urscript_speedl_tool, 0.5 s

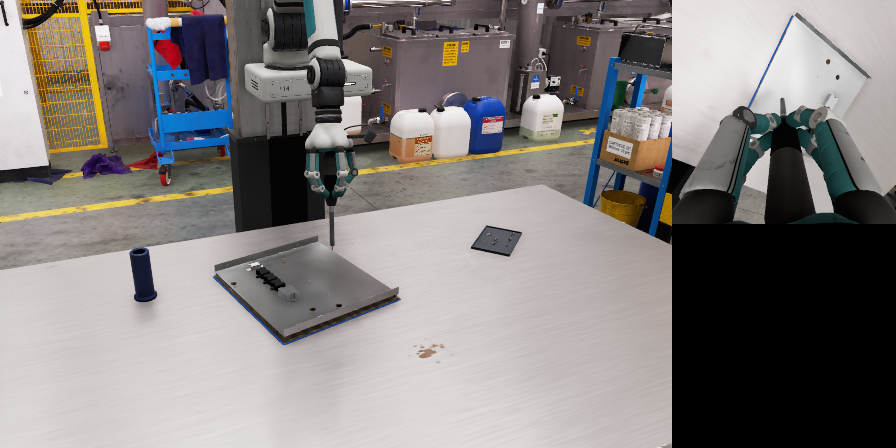R -11 461 1223, 3 96 -29, -98 -2 -19, 21, tips 0 -20 146, 19 -8 146, 13 14 145, -8 16 145, -18 -3 145. Base. Camera 650, 0 40 91, 100 0 0

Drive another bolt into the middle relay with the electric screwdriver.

speedl(in_tool([0.094, 0.207, 0.050, -0.10, -0.33, 0.63]), a=5)
rq_move(218)
set_thumb([0.000, 0.000, 0.000])
set_index([0.000, 0.000, 0.000])
set_middle([0.000, 0.000, 0.000])
set_ring([0.000, 0.000, 0.000])
set_little([0.000, 0.000, 0.000])
set_base([0.000, 0.000, 0.000])
